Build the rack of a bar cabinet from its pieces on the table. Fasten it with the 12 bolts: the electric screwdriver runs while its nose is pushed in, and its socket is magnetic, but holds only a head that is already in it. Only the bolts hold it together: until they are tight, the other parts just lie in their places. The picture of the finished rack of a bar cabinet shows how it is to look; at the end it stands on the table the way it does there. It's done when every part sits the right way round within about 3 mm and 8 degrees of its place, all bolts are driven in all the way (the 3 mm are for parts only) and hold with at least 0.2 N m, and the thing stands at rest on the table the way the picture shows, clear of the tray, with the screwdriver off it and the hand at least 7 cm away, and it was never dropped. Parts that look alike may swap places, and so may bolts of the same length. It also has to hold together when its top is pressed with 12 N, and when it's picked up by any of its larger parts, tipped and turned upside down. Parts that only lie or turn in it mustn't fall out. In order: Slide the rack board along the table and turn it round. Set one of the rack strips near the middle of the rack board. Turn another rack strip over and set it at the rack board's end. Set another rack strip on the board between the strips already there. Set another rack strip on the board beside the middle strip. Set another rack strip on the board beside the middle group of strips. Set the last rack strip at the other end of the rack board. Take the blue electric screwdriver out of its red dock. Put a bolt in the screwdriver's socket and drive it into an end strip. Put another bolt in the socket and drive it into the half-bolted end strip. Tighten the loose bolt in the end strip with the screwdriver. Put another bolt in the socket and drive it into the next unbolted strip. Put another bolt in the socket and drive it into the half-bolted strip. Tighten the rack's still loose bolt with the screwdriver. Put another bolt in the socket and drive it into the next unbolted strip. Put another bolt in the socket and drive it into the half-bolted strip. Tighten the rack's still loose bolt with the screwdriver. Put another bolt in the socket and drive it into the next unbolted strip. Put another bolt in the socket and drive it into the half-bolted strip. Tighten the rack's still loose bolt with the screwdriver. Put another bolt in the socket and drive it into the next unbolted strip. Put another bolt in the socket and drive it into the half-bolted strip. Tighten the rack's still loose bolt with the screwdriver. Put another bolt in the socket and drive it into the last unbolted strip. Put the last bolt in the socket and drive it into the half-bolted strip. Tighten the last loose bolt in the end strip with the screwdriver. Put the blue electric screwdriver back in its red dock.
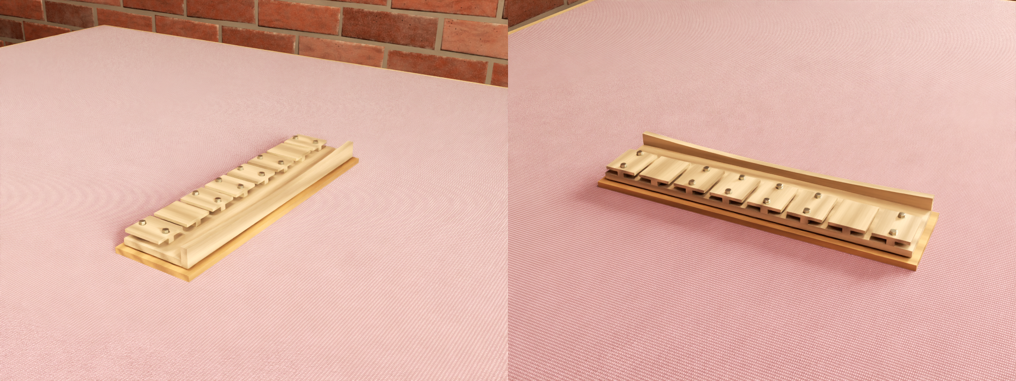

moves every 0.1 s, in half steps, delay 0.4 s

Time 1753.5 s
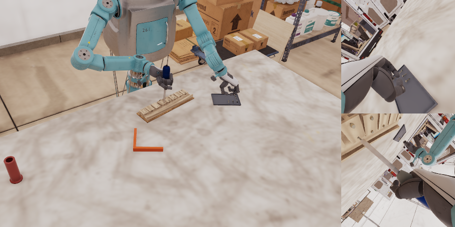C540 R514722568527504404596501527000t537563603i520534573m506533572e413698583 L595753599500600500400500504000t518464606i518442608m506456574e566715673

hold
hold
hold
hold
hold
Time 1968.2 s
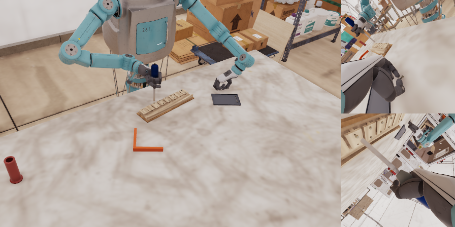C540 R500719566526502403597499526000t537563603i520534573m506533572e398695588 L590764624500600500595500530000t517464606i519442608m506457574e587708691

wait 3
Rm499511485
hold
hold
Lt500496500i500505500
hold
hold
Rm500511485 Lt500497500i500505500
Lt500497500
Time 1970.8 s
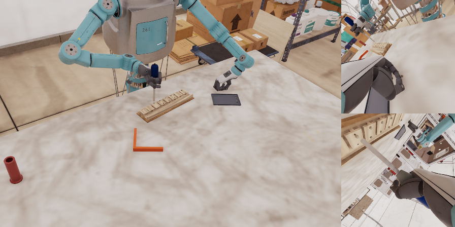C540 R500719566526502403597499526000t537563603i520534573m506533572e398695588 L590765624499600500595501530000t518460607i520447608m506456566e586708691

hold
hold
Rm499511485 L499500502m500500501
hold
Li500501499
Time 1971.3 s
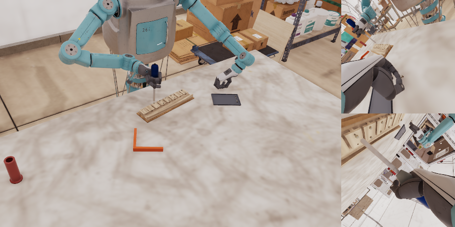C540 R500719566526502403597499526000t537563603i519534573m506533572e398695588 L590762624500600500595500530000t518460606i519447608m506456568e587708692

hold
Rm500511485
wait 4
Ri503512483
hold
Rm501511485
hold
hold
hold
Ri502512483
Rm500511485
hold
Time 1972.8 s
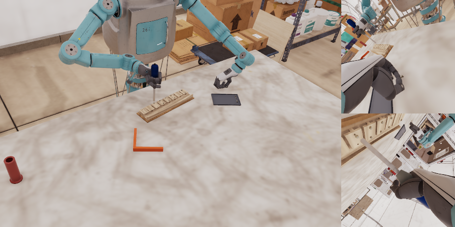C540 R500719566526502403597499526000t537563603i520534573m506533572e398695588 L590761624500600500595500530000t518460606i519447608m506456569e587708692

hold
hold
hold
hold
hold
hold
Rm499511485
hold
hold
hold
hold
Rm500511485
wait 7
Rm501511485
hold
R501496503 L500498500500498500500
R504490505 L498492499502492505500
R511478509 L495482497502484513500
R520462513m500511485e518492487 L491472495506472522500
R526446519 L488460493509462530500
R533432523 L486452492510454540500
R538424526 L485448494512448548500
R545424530e564494471 L484448496513446551500
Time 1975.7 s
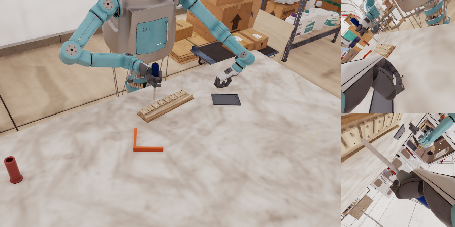C540 R501717567526502403597499526000t537563603i519534573m506533572e399695587 L589760624495600501593504535000t518460606i519447608m506456569e588708693

R550434537503498499500 L484450496512448552500t499499500
R558446544501496498500 L484454496510450556500
R564458549e602508486 L485456498509452558500
R568466551500498500500 L485462498511454559500t500499499
R572472551502496501500m499511485 L481468497510456560500e474536554
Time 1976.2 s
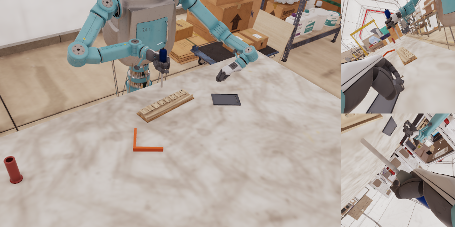C540 R510700573526502403597499526000t537563603i519534573m506533572e410693582 L584747622459591501564528572000t518460606i519447608m506456569e587710698

R572474551502496501500 L477476496506458563500
R573472554501496498500 L474484497505460565500
R574472557501494498500e600494521 L468494496505462565500
R575470555 L462500495505464565500
R575472555502496501500m500511485 L457508495503464565500
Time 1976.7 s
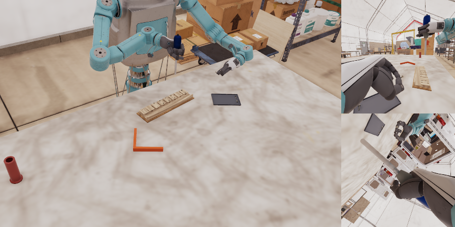C540 R528689586529502404596499529000t537563603i519534573m506533572e437695579 L578735620422559482508539592000t517460606i519447608m506456569e583719711

R570472555502496501500 L457514495501466564500
R560474549502494501500e568480533 L460516494499472559500
R549478539 L465512492500478550500
R536486527m501511485 L473508494499484534500
R523492517 L483504497500490521500
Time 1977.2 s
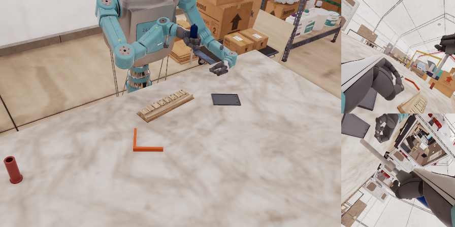C540 R548682601532502405595499532000t537563603i519534573m505533572e464694586 L569731618412509453456524587000t517460606i519447608m506456569e566732723

R511496509 L492502498500496509500
hold
R500498500500498500500 L500500500500500500500
hold
hold
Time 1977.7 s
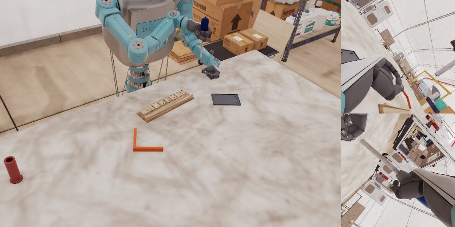C540 R560678610534502406594499534000t537563603i519534573m506533572e477691594 L562732616425477438436502576000t517460606i519447607m506456569e547738726

hold
Rm500511485
hold
hold
R500500500
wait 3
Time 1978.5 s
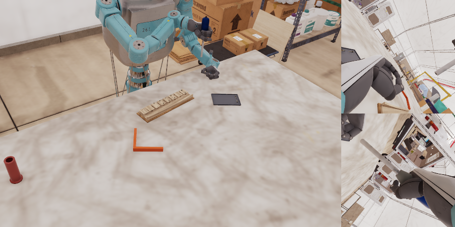C540 R560677611535502406594499535000t537563603i519534573m506533572e477691594 L561732616426476437435502576000t517460606i519447607m506456569e546738726

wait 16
Lt501499500
hold
hold
hold
hold
hold
Ri503513484
hold
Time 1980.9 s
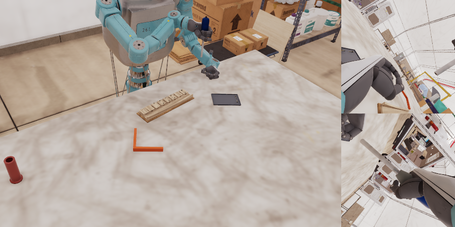C540 R560677611535502406594499535000t537563603i519534573m506533572e477691594 L561732616426476437435502576000t518460606i519447607m506456569e546738726

hold
hold
hold
hold
hold
hold
hold
Ri502512483
hold
hold
hold
hold
hold
hold
hold
Rm499511486
hold
hold
hold
hold
Rm500511485
hold
Rm501511485
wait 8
Ri503512483
hold
hold
R498498499
R493496496
R487494490 Lt499499500
R478490486
R469486481
R462484474 Lt500499499
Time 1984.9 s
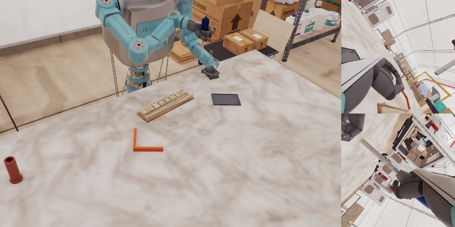C540 R560677610535502406594499535000t537563603i520534573m506533572e477691594 L561732616426476437435502576000t518460606i519447607m506456569e546738726

R456482471i502512483
R460482473e464488473
R467484477
R477488483
R486492488m500511485
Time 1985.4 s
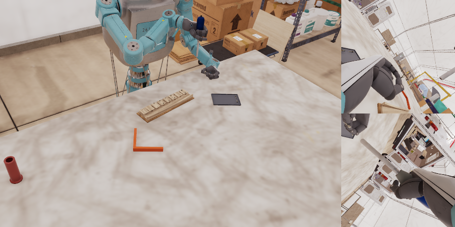C540 R552674605535502406594499535000t537563603i520534573m506533572e471690589 L561732616426476438435502576000t517460606i519447608m506456569e546738726

hold
hold
hold
R500500500
hold
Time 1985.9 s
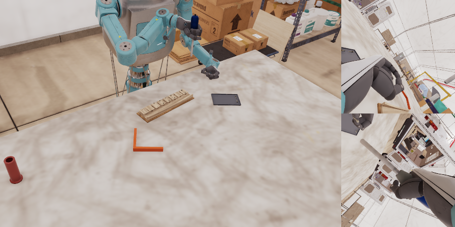C540 R546671600535502406594499535000t537563603i519534573m506533572e464688584 L561732616426476437435502576000t517460606i519447607m506456569e546738726

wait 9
Lt501499499
Li500501500
hold
hold
hold
hold
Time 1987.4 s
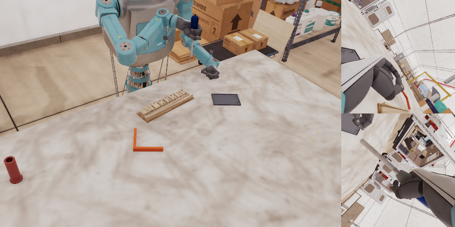C540 R546671600535502406594499535000t537563603i519534573m506533572e464688584 L561732616426476437435502576000t517460606i519447607m506456569e546738726

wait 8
Ri503512482
hold
hold
Lt500499500
hold
hold
Ri502512483 Li500502499
hold
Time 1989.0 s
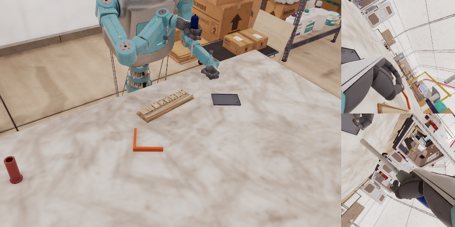C540 R546671600535502406594499535000t537563603i520534572m506533572e464688584 L561732616426476437435502576000t518460606i519447608m506456569e546738726

hold
hold
L501500503501504494500
L502502505505508487500
L504504509507514474500
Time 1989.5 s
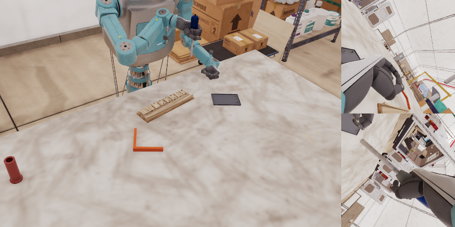C540 R546671600535502406594499535000t537563603i519534572m506533572e464688584 L561732616426476437435502576000t518460606i519447608m506456569e546738726

L506508510512522461500
Rm499511486 L509512512516526447500
L508518514520526435500e595454514
L506524515523522430500
Rm500511486 L504528514525516427500
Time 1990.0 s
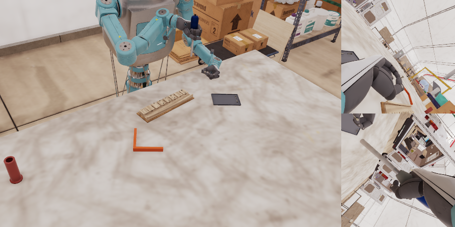C540 R546671600535502406594499535000t537563603i519534572m505533572e464688584 L561733617420485441440505580000t518460606i519447608m506456569e552737727

L500528512526510425500
L496530511526504425500
L496532511527498430500e530472503
L496534511530492434500
Rm501511486 L495536509534482439500
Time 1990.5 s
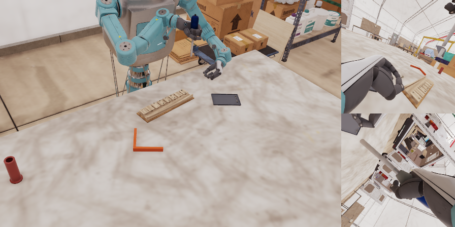C540 R546671600535502406594499535000t537563603i519534572m505533572e464688584 L563741621419543461465516592000t518460606i519447608m506456569e574725731

L498536508536470442500
L501536507537462450500
L501536507532462458500
L500534504524466470500
L498532503516476479500
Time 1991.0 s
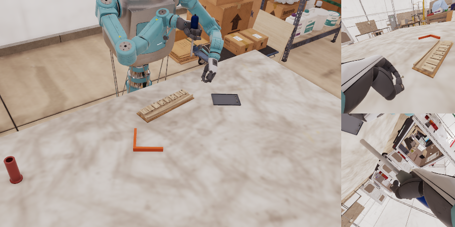C540 R546671600535502406594499535000t537563603i519534572m505533572e464688584 L563752625462590480470509595000t518460606i519447608m506456569e580720730

L499530502511486488500
L499524502
Ri503512483 L499516502
hold
Rm500511486 L500504500
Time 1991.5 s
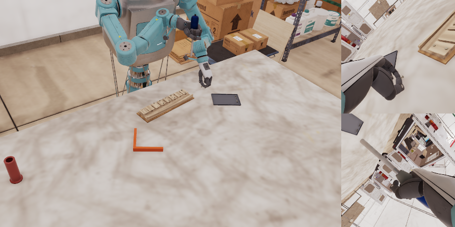C540 R546671600535502406594499535000t537563603i519534572m506533572e464688584 L564761627498600498444500583000t518460606i519448608m506456569e570729718

hold
Li500501500
hold
hold
hold
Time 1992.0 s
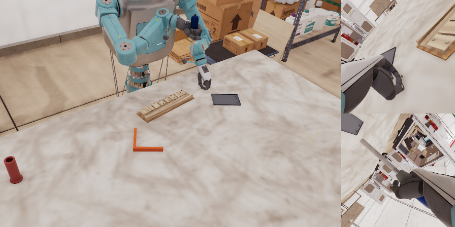C540 R546671600535502406594499535000t537563603i520534572m506533572e464688584 L565765627500600500442500581000t518460607i519448607m506456569e568730717

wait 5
Ri502512483
Lt500499499
Lt500501500i500501500
Li500499500
Lt500502500i500498500
Lt500503500i500497500
Lt500504500i499496500
Li499496500
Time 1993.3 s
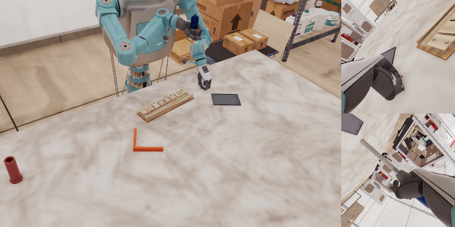C540 R546671600535502406594499535000t537563603i519534572m506533572e464688584 L565765627500600500442500581000t518461607i519448607m506456569e568730717

Lt500503500
hold
Lt500501500
Lt500499501
Li500500501
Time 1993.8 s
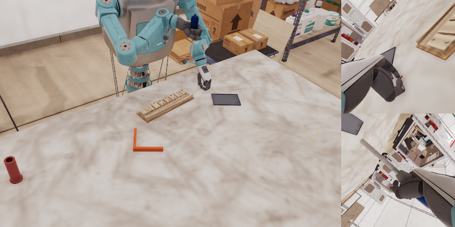C540 R546671600535502406594499535000t537563603i519534572m506533572e464688584 L564765627500600500442500581000t518464606i519444607m506456570e568730717

L499498502t500498500
L500496500i500501500
L502488501i500500499m500500501
L502474501i500499500m500500502
L504466505m500501503
L505462507m500500502
L507464513m500500502
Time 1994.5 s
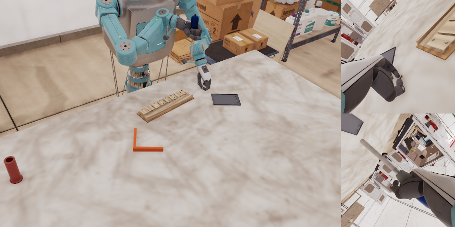C540 R546671600535502406594499535000t537563603i519534572m506533572e464688584 L564765627500600500442500581000t518464607i519443608m506456570e568730717

Ri502513484 L507470513t500501500m500499502
L506482510m500500502
hold
L501500503
hold
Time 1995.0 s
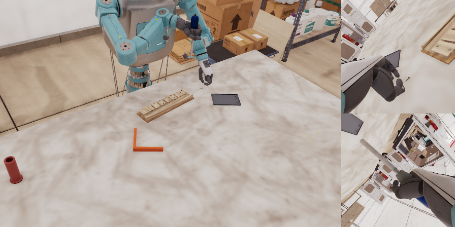C540 R546671600535502406594499535000t537563603i519534572m506533572e464688584 L566756629500600500442500581000t518464606i519442608m506457572e571729717

hold
Ri503512483
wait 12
L500502500
L498506499500498500500
L496514495
L493522492500496500500
L494530490500496500500
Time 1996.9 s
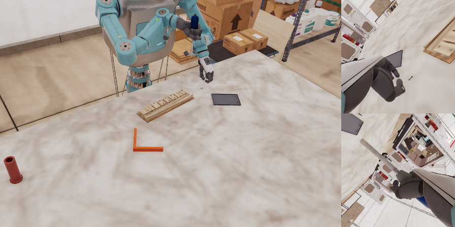C540 R546671600535502406594499535000t537563603i520534573m505533572e464688584 L566754630500600500442500581000t517464606i519442608m506457574e572728718

L492532489500496500500
L493528492500496500500
L496524495
L497518498498498499500
L498512499
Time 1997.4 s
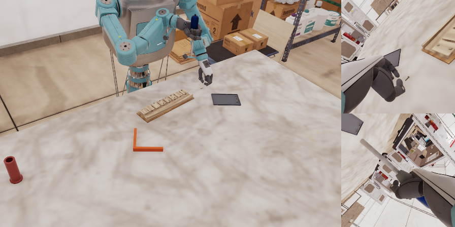C540 R546671600535502406594499535000t537563603i520534573m505533572e464688584 L565759629500600501440499580000t517465606i519442608m506457574e569730717

Ri502512483 L500508500
L500506500
L500504500
hold
hold
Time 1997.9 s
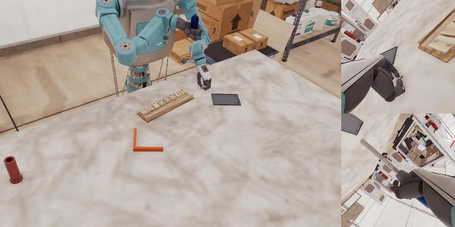C540 R546671600535502406594499535000t537563603i520534573m505533572e464688584 L564764628500600500438500579000t517465606i519442608m506457574e567731717

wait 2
Lt500499500
Rm499511485 Li499500501
Lt500497500i500503501
Lt500496500i500504501
Li501505500
Lt500497500i501505500
Rm500511485 Lt500497500
Lt500501500i499500500
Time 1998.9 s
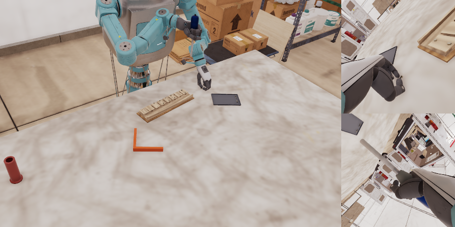C540 R546671600535502406594499535000t537563603i519534573m505533572e464688584 L564765627500600499438500579000t517463606i518443608m506457574e567731717

Rm501511486 Lt500499498i500502498m500500499
Lt501498498i501503498m500500497
Ri503512483
Lm500500497
Lm500500497
